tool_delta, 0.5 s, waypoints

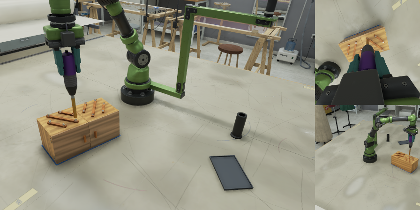R -243 281 658, 2 100 -2, -83 0 -55, 37. Camera 1348, 3 51 86, 100 -6 0

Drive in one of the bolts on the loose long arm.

R499500504500500500490
